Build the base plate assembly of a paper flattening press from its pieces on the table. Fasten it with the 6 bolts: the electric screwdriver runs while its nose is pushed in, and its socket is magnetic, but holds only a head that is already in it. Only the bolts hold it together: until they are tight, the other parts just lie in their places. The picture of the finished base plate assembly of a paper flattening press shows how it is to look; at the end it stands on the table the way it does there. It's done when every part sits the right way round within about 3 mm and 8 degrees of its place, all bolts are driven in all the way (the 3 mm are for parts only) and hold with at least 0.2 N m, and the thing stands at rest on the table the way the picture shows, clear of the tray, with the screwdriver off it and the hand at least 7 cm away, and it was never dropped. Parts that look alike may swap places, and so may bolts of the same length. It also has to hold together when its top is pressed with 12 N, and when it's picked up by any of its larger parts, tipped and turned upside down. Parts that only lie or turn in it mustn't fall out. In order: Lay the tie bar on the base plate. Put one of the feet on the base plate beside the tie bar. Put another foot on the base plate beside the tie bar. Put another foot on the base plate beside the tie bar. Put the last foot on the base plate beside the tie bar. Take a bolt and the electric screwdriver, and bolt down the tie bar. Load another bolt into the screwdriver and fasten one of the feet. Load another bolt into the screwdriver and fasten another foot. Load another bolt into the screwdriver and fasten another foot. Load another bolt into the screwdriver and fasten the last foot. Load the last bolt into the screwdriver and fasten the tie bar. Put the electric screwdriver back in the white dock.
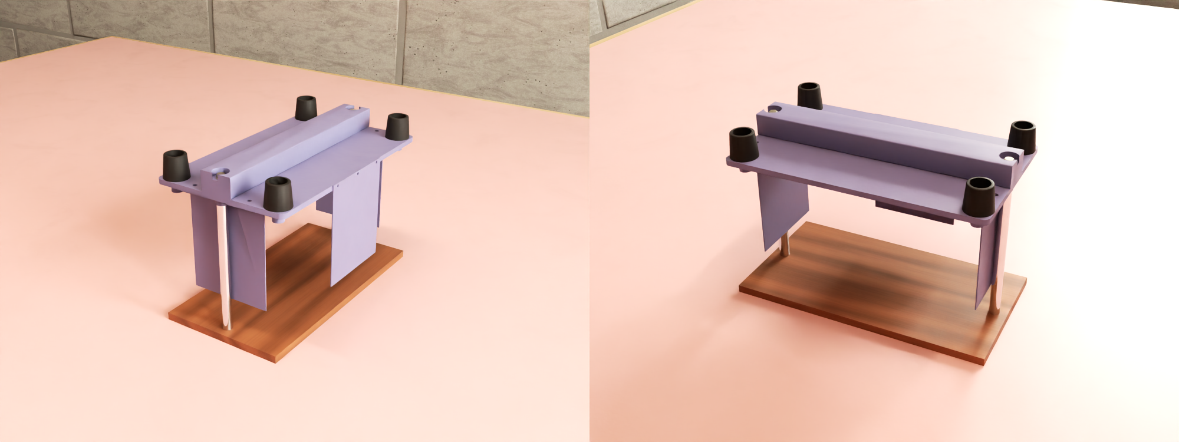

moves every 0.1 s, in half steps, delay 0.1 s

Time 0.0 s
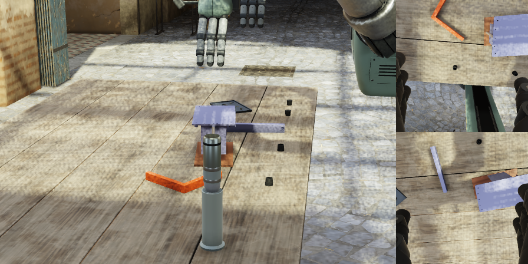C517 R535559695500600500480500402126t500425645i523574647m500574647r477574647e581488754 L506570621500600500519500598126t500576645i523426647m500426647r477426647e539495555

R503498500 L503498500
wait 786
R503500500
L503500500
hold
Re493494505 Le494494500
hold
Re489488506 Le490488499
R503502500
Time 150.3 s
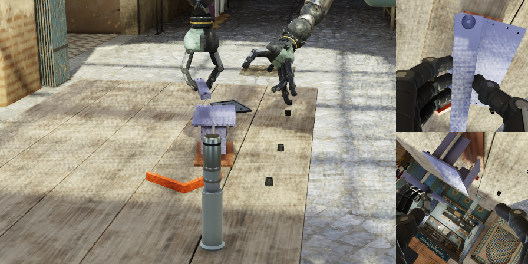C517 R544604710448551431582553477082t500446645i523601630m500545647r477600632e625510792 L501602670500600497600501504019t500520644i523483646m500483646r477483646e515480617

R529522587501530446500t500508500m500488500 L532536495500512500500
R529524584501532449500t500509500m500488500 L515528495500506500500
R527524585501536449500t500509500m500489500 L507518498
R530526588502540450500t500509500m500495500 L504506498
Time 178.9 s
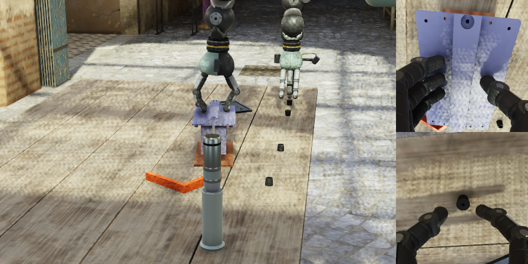C517 R576635798500600500480500402034t500473645i523602629m500525647r477601631e625507793 L506614670494600498600505496042t500531644i523471647m500471647r477472646e514487620

hold
hold
hold
hold
hold
Lt500499500
hold
hold
hold
hold
Lt500500499
Lt500500499
Lt500500499
Lt500500501
Lt500500501
hold
hold
hold
hold
hold
Lt500501500
hold
hold
Lt500501501
hold
hold
hold
hold
hold
hold
hold
hold
Lt500502500
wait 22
Lt500501500
hold
hold
hold
hold
hold
hold
hold
hold
hold
hold
hold
hold
hold
hold
hold
hold
hold
Lt500502501
hold
hold
hold
hold
hold
hold
hold
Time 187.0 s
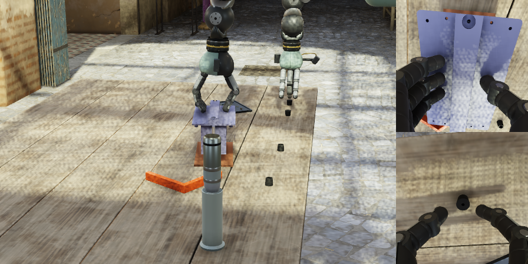C517 R576635798500600500480500402034t500473645i523602629m500525647r477601631e625507793 L506614670494600498600506496042t500532645i523471647m500471647r477472646e514487620

hold
hold
hold
hold
hold
hold
Lt500501500
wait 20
Lt500502501
hold
hold
hold
hold
hold
hold
hold
hold
Lt500502500
hold
hold
R498506496 Lt500501500
R498516493
R500524494
R501526496
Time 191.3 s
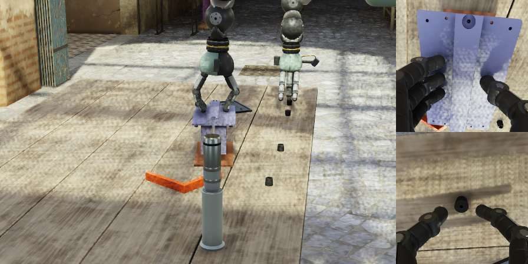C517 R575639797500600500480500402034t500473645i523602629m500525647r477601631e623509793 L506614670494600498600506496042t500531645i523471647m500471647r477472646e514487620

R501520496
R503512497
R503506497
hold
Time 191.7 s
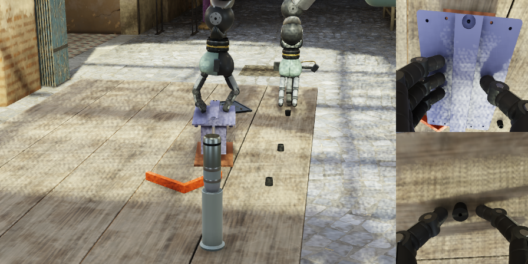C517 R575642797501600500480500402034t500473645i523602629m500525647r477601631e622511792 L506614670494600498600506496042t500531645i523471647m500471647r477472646e514487620

hold
Rt500502500m500498500r500502498
Rt500506500m500495500
Rt500509500m500492500
Rt500511500m500490500r500502498
Rt500502499m500498499
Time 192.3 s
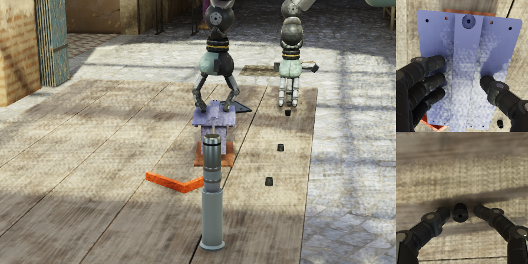C517 R575642797500600500480500402023t500479645i523602629m500519647r477600631e622511792 L506614670494600498600506496042t500531645i523471647m500471647r477472646e514487620

Rt500505498i500498502m500493497r500501499
Rt500508497i500495504m500488496r500498502
Rt500510497i500494505m500485495r500495504
Ri500494505m500487496r500493505
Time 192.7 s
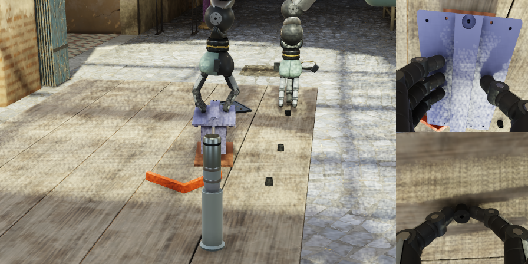C517 R575642797500600500480500402014t500483644i523599632m500514645r477599633e622511792 L506614670494600498600506496042t500531645i523471647m500471647r477472646e514487620

Ri500494505r500493505
Ri500493505r500493505
Ri500493504m500487495r500493504
Ri500493504r500494504
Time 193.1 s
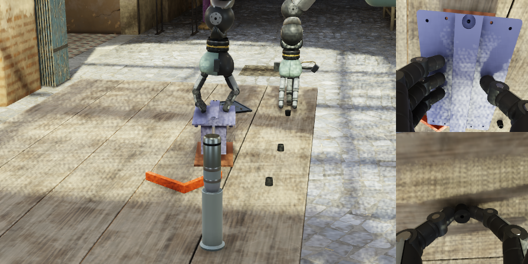C517 R575642797500600500480500402013t500484644i523592638m500514646r477590639e622511792 L506614670494600498600506496042t500531645i523471647m500471647r477472646e514487620

Ri500493504r500495503
Ri500493504r500495503
Ri500493504r500497501
Ri500493503r500498501
